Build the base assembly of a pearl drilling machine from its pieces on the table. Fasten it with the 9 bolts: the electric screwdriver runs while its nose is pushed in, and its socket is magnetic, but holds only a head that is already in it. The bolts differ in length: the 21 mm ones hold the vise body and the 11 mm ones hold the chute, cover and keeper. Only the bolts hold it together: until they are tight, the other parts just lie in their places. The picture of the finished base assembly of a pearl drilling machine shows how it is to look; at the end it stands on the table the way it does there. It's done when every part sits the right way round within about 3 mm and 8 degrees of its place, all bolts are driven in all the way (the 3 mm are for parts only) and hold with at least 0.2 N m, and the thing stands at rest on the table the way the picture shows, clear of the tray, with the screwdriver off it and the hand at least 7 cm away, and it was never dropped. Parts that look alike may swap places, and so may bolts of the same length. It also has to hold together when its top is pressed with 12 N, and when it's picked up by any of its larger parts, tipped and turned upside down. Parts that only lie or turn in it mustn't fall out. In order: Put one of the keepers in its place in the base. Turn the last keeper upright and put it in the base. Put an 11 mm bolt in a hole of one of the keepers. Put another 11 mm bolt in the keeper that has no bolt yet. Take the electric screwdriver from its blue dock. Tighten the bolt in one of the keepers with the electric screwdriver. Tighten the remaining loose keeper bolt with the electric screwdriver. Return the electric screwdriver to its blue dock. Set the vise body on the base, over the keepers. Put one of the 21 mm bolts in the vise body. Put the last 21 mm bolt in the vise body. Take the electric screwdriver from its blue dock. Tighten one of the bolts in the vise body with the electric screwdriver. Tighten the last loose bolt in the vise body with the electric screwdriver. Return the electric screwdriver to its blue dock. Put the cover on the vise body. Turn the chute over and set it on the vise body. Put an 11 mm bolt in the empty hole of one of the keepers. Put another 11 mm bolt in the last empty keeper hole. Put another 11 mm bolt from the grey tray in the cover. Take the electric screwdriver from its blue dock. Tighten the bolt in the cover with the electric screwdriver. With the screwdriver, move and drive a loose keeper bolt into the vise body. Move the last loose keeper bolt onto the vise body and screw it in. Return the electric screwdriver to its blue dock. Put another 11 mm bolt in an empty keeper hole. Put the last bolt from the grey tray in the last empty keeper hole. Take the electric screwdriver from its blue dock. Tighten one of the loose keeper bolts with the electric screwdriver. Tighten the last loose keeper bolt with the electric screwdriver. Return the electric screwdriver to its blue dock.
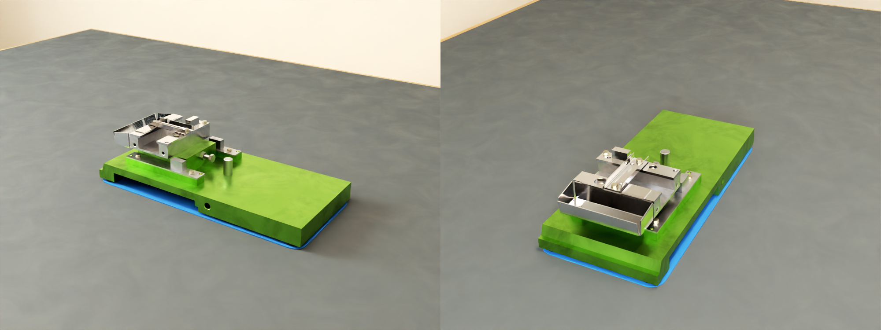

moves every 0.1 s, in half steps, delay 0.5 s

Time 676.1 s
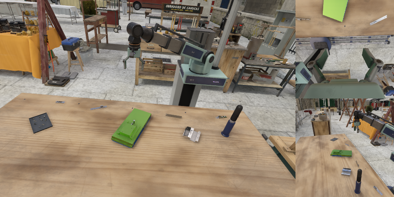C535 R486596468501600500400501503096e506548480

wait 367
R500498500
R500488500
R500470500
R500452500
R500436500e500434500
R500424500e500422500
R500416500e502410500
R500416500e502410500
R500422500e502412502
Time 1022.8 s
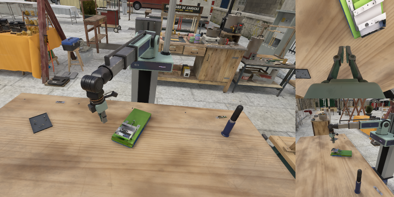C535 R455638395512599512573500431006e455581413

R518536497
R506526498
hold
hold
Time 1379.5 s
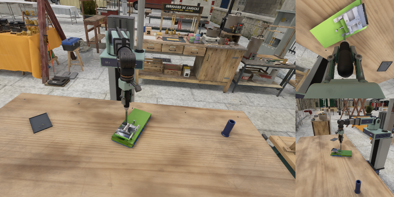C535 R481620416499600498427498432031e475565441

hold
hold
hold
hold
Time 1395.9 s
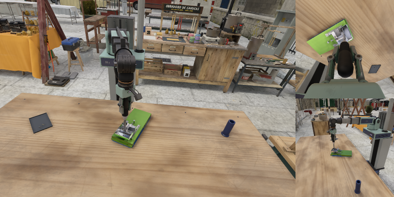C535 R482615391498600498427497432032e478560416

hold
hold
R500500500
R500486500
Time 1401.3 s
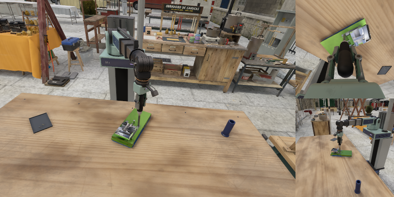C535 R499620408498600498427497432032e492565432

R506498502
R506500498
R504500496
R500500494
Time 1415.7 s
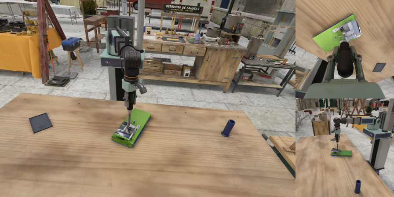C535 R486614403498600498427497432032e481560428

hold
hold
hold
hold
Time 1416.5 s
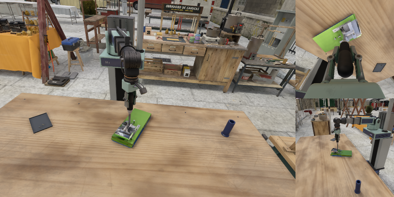C535 R487615403498600498427497432032e481560428

hold
hold
hold
hold
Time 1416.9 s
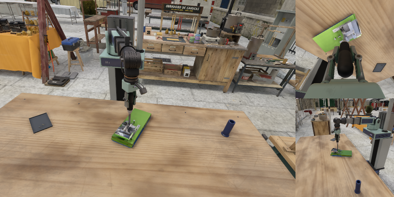C535 R486615403498600498427497432032e481561428

hold
hold
hold
hold
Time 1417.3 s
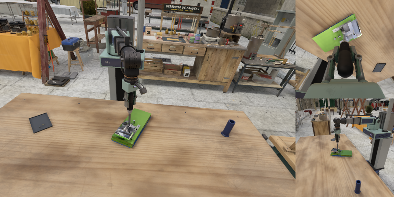C535 R486615403498600498427497432032e481561428

hold
hold
hold
hold
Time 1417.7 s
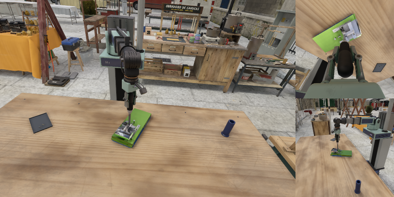C535 R486615403498600498427497432032e481561428

hold
hold
hold
hold
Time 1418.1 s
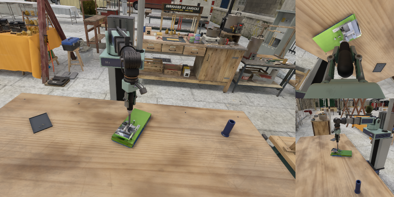C535 R486615403498600498427497432032e481561428

hold
hold
hold
hold
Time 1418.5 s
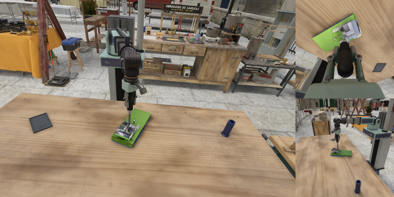C535 R486615403498600498427497432032e481561428

hold
hold
hold
hold
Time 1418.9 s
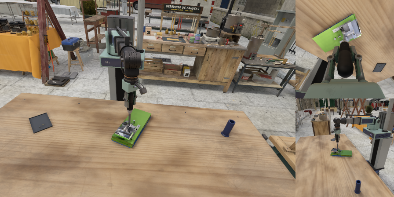C535 R486615403498600498427497432032e481561428

hold
hold
hold
hold
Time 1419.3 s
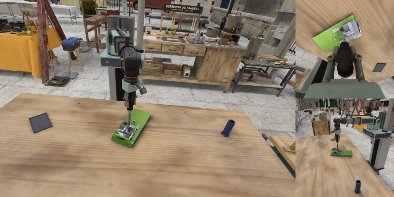C535 R486615403498600498427497432032e481561428

hold
hold
hold
hold
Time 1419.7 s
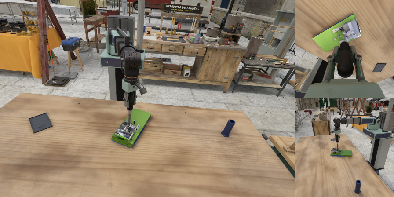C535 R486615403498600498427497432032e481561428

hold
hold
hold
hold
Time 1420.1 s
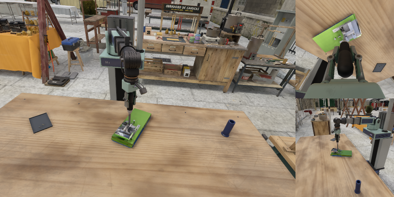C535 R486615403498600498427497432032e481561428

hold
hold
hold
hold
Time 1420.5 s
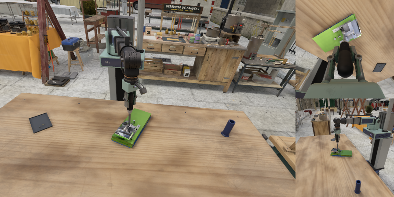C535 R486615403498600498427497432032e481561428

hold
hold
hold
hold
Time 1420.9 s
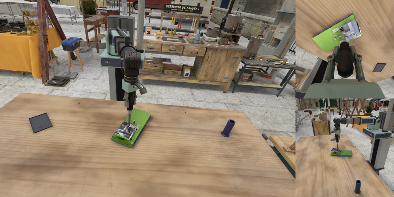C535 R486615403498600498427497432032e481561428

hold
hold
hold
hold
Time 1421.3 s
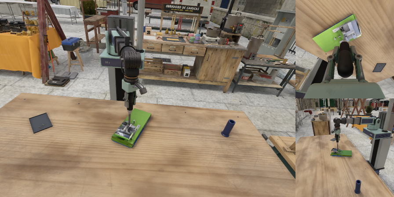C535 R486615403498600498427497432032e481561428

hold
R500498498
R500484500
R506460500
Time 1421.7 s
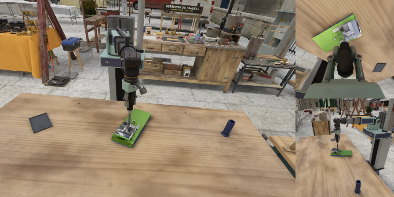C535 R486615403498600498427497432032e481561428

R512434501
R532406502
R554390503
R584394505
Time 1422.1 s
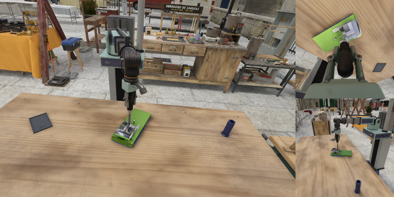C535 R486614403498600498427497432032e481560428

R608406506
R626426509
R638442508
R644454508
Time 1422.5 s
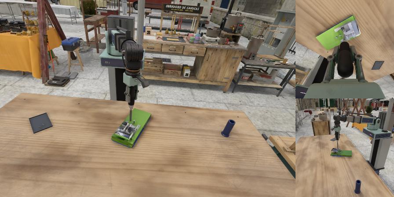C535 R489604403498600498427497432032e483553428

R648460509
R652468509
R654476509
R652484507
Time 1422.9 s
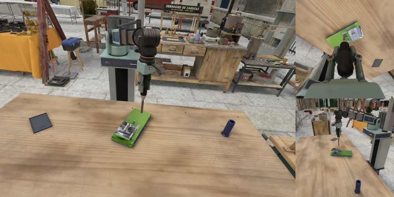C535 R506590404498600497427497432032e496540428

R650488507
R650492509
R652498511
R654502511
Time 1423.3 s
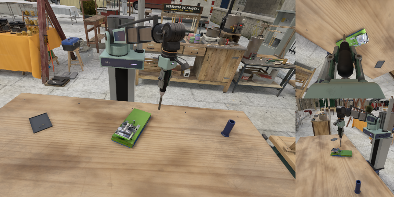C535 R529584405498600498427497432032e516534428

R652504507
R652508505
R652512505
R652516509
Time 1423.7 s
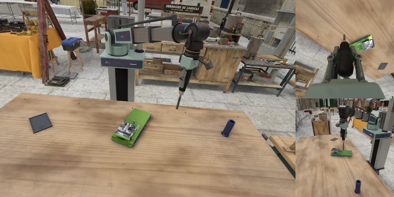C535 R556582406498600498427497432032e543532427

R652518511
R650520511
R650520511
R646524509
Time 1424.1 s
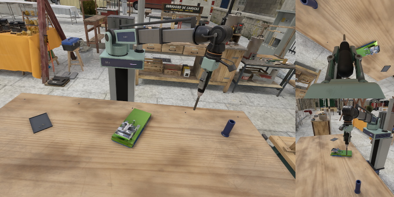C535 R577583407498600498427497432032e560532427

R642528506
R630530506
R618532507
R600534508
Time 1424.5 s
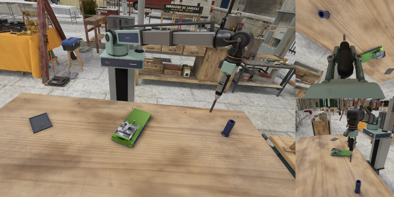C535 R601586409498600498427497432032e582534426

R580536507
R554534503
R528532500
R512522499
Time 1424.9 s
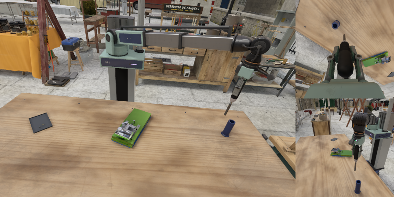C535 R623591409498600498427497432032e604538426

hold
hold
hold
hold
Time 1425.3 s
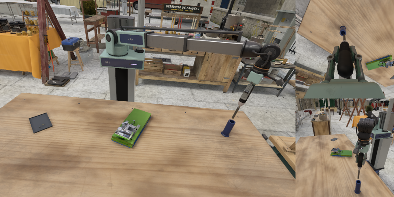C535 R636597410498600498427497432032e617543426

hold
R498498500
hold
hold
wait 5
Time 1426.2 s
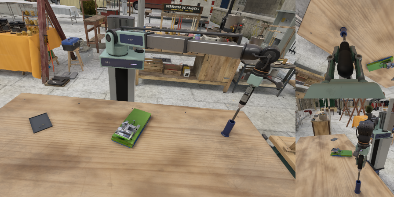C535 R637599410498600498427497432032e618546426

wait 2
R500504502
R502514502
R502536502
R504562502
R502586502
R502606502
R500608502
R500596502
R498578502
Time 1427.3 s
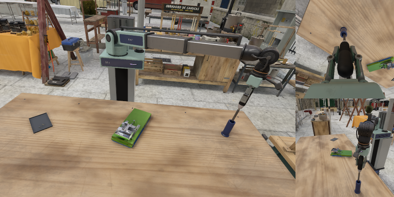C535 R637602410498600498427497432032e618548426

R498558500
R500538500
R500520500
hold
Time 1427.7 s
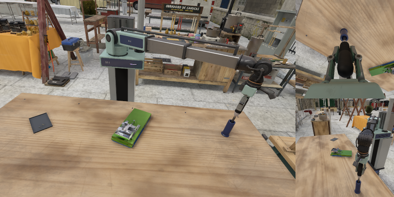C535 R637617410498600498427497432032e619562427

hold
hold
hold
hold
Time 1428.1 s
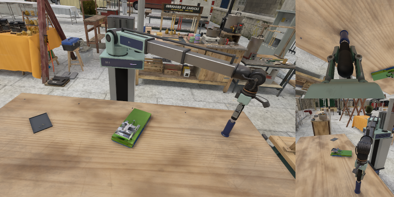C535 R637628411498600498427497432032e618571427

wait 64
R500500500500500498524
hold
hold
hold
hold
R500492500
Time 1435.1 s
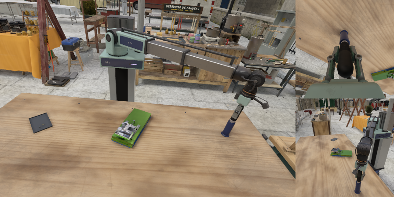C535 R637629411498600498427497432032e619573427

R500482500
R500460500
R500438500
R500412500
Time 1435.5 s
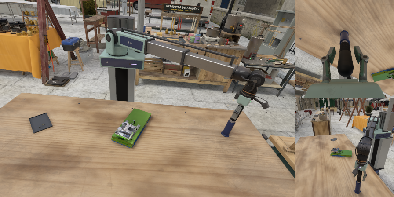C535 R637629411499600498427498432055e618573427

R500390502
R482388501
R456398497
R420432493
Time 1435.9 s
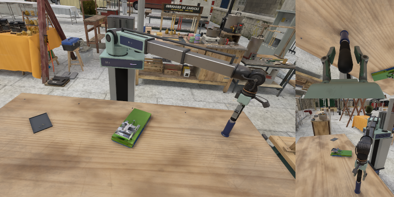C535 R637627411499600498427498432056e618570427

R392468490502500498500
R382498489
R388512489
R404516490
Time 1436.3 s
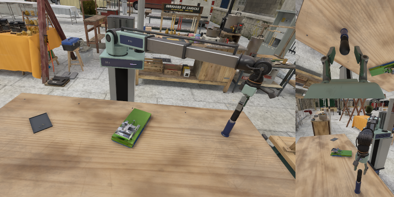C535 R637611411499600498427498432056e618557427

R422516491
R440512492
R456508495
R472504498502500500500
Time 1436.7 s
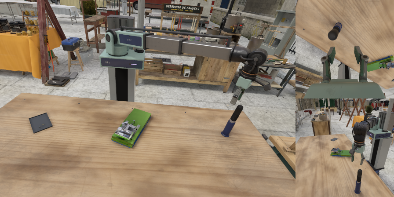C535 R622603410499600498427499432056e604550426

hold
hold
R498500500500500500500
hold
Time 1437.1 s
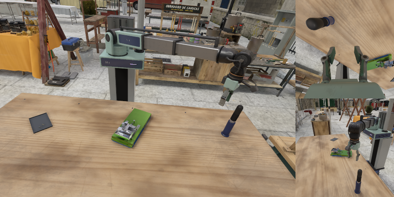C535 R609606408500600499427499432056e591552425

hold
hold
hold
B500498500
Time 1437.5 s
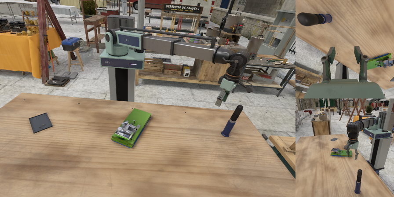C535 R605606408500600499427500432056e587552425

B500492500
B500484500
B499474500
R498500500 B499466500
B499458500
B499451500
B498444501
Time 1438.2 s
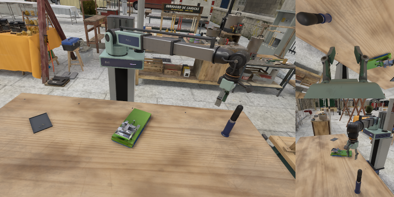C535 R604606408500600499427499432056e586552425

B498439501
B499435500
B498431500
B497428500
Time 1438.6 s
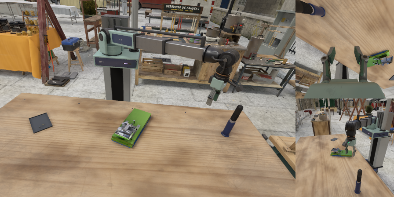C535 R591606408500600499427499432056e573552426

B498427501
B499427500
B498428500
B497430500
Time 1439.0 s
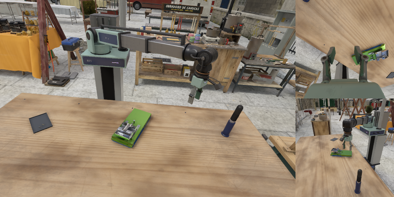C535 R566606410500600499427499432056e548552427

B498434501
B499438500
B498443500
B498448500
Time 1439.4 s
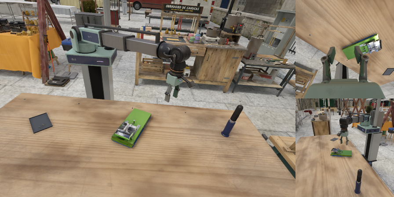C535 R536606411500600499427500432056e518552428

B499455501
B499463500
B499472500
B499480500
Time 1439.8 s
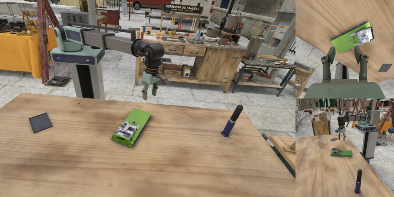C535 R508606412500600499427500431056e490552429

B500489500
hold
hold
hold
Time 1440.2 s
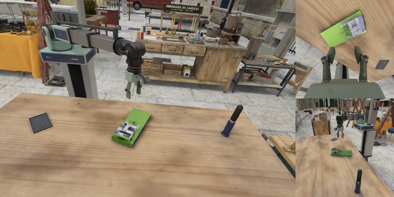C535 R488606413500600499427500431056e471552430

hold
hold
hold
hold
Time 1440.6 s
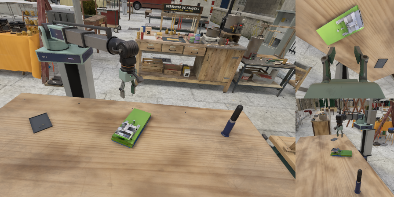C535 R483606413500600499427500431056e465552430

hold
hold
hold
hold
